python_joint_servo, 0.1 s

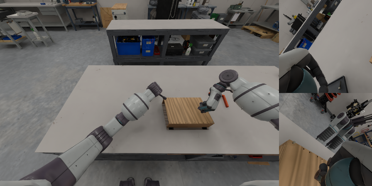R joints 41 62 -25 97 106 -105 -140, 517 -413 132, 15 38 -91, -91 41 1, 0, tips 47 77 128, 30 53 81, 7 50 80. L joints 49 5 -48 90 -8 -72 23, 746 -116 41, 23 22 -95, -91 39 -14, 0, tips 24 -50 133, 28 -67 135, 9 -54 85. Torso joints 503. Base. Head 0 50. Camera 178 0 707, 64 0 -77, 0 -100 0
right.servo_j([0.714, 1.090, -0.440, 1.697, 1.856, -1.832, -2.442])
right.gripper.move(0.000)
right.move_thumb(0.047, 0.077, 0.128)
right.move_index(0.030, 0.053, 0.081)
right.move_middle(0.007, 0.050, 0.080)
left.servo_j([0.863, 0.080, -0.833, 1.576, -0.139, -1.262, 0.396])
left.gripper.move(0.000)
left.move_thumb(0.024, -0.050, 0.133)
left.move_index(0.028, -0.067, 0.135)
left.move_middle(0.009, -0.054, 0.085)
torso.move(0.503)
base.move(0.000, 0.000, 0.000)
head.move(-0.001, 0.874)

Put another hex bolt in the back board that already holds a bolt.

right.servo_j([0.715, 1.091, -0.440, 1.698, 1.856, -1.832, -2.440])
right.move_thumb(0.047, 0.080, 0.126)
right.move_index(0.030, 0.052, 0.081)
right.move_middle(0.007, 0.050, 0.081)
left.servo_j([0.839, 0.123, -0.898, 1.713, -0.164, -1.275, 0.359])
left.move_thumb(0.024, -0.052, 0.131)
left.move_index(0.028, -0.066, 0.135)
